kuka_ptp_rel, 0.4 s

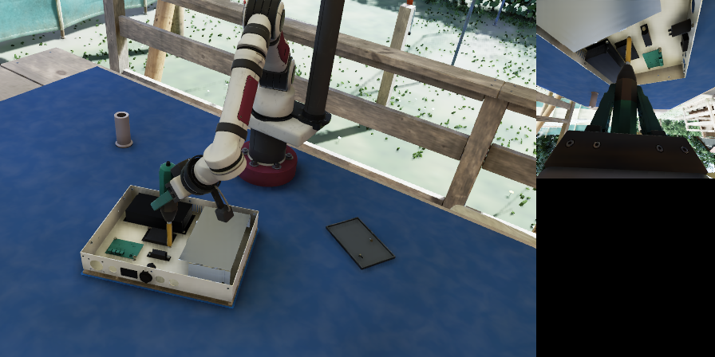R joints -21 43 90 -62 88 113, 401 3 138, -10 -65 -75, 99 -15 1, 34. Camera 969 546 768, -71 -39 -58, -54 84 9

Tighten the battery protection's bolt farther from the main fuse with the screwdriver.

PTP_REL {A1 0.33, A2 -2.20, A3 -0.52, A4 -0.65, A5 2.66, A6 -2.80}
GRIP(0.0)
